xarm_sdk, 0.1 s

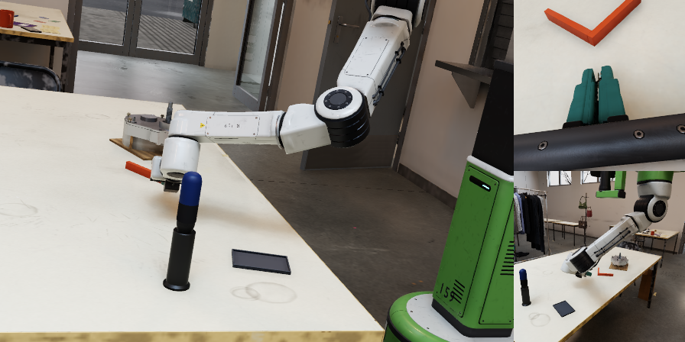R 763 -120 46, -12 -87 -48, -99 13 0, 8. Base. Camera 1127 1458 553, -33 -90 -27, -94 30 17
arm.set_servo_cartesian([763.4, -120.3, 46.4, -179.7, -61.5, -97.9])
arm.set_gripper_position(69)
base.move(0.0, 0.0, 0.0)

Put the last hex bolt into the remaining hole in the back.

arm.set_servo_cartesian([763.2, -119.8, 46.7, -179.6, -61.5, -98.0])
arm.set_gripper_position(0)
base.move(11.2, -36.2, 0.0)
